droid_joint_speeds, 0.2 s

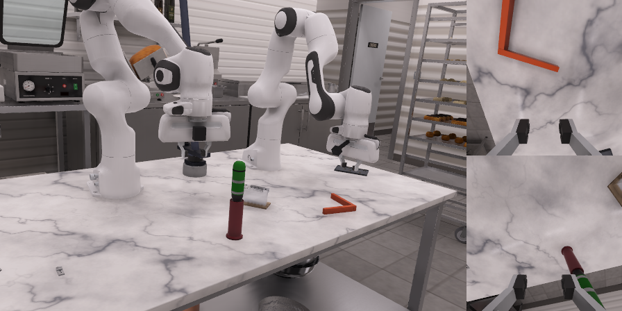R joints 23 -23 -13 160 -7 42 -146, 418 -290 982, 0 1 -100, 32 95 1, 42. L joints 0 7 4 145 0 28 -85, 521 328 890, 0 -1 -100, -100 -1 0, 36. Camera 1328 -910 1257, -74 62 -25, 63 77 6

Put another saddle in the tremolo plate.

[-0.38, 0.04, -0.25, -0.05, -0.11, 0.00, 0.17, 0.48, 0.00, 0.00, 0.00, 0.00, 0.00, 0.00, 0.00, 0.55]
